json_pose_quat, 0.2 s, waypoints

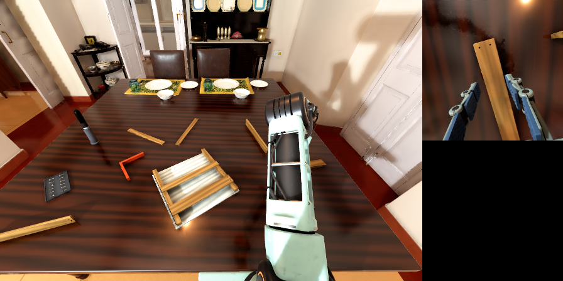R 568 -271 51, -10 -1 -99, 98 17 -10, 54. Base. Camera 4 134 690, 75 -1 -66, -1 -100 0
{"arm": {"position": [0.568, -0.271, 0.051], "rotation": [0.035, -0.643, -0.764, 0.039], "gripper": 0.054}, "base": [0.000, 0.000, 0.000]}

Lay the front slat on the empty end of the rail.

{"arm": {"position": [0.569, -0.271, 0.032], "rotation": [0.033, -0.644, -0.764, 0.038]}}
